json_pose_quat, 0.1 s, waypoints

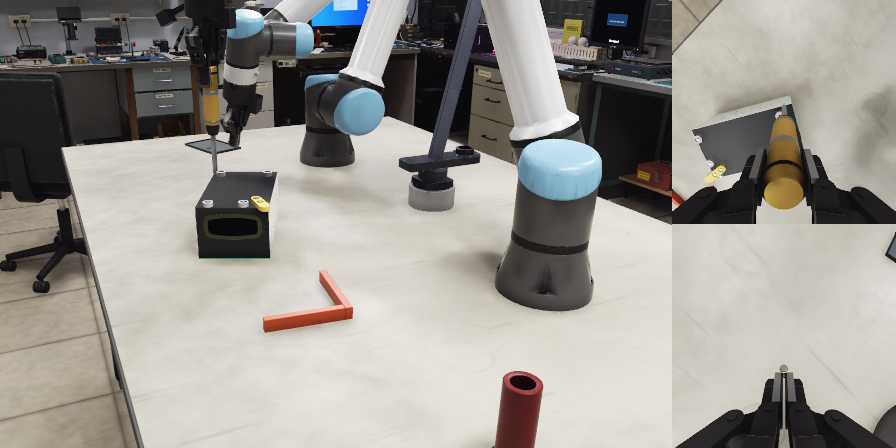R 335 -349 108, 5 -29 -96, -69 -70 18, 2. L 449 -107 296, 1 0 -100, -64 -77 0, 30. Camera 755 1112 471, -40 -84 -36, -91 42 1
{"right": {"position": [0.335, -0.349, 0.108], "rotation": [0.128, 0.920, -0.362, 0.077], "gripper": 0.002}, "left": {"position": [0.449, -0.107, 0.296], "rotation": [0.000, 0.941, -0.339, 0.003], "gripper": 0.030}}

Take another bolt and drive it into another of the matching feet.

{"right": {"position": [0.344, -0.277, 0.124], "rotation": [0.143, 0.938, -0.262, 0.176], "gripper": 0.001}, "left": {"position": [0.449, -0.106, 0.292], "rotation": [0.000, 0.941, -0.337, 0.002], "gripper": 0.000}}
